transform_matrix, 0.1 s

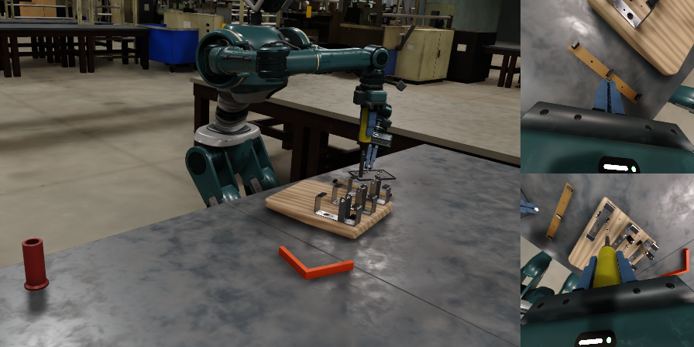R 510 -133 1014, 1 1 -100, 71 -70 0, 33. L 456 98 838, 11 -58 -81, -92 -37 15, 3. Base. Camera 979 -1503 1353, -48 81 -33, 85 53 5
right matrix: 0.699 0.715 0.008 0.510 0.715 -0.699 0.007 -0.133 0.011 0.000 -1.000 1.014; gripper: 0.033
left matrix: 0.384 -0.917 0.106 0.456 -0.727 -0.371 -0.578 0.098 0.570 0.145 -0.809 0.838; gripper: 0.003
base: 0.000 0.000 0.000

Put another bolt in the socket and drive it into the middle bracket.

right matrix: 0.699 0.715 0.009 0.512 0.715 -0.700 0.009 -0.086 0.013 0.000 -1.000 1.038; gripper: 0.000
left matrix: 0.272 -0.952 0.143 0.479 -0.581 -0.281 -0.764 0.065 0.767 0.124 -0.629 0.855; gripper: 0.000
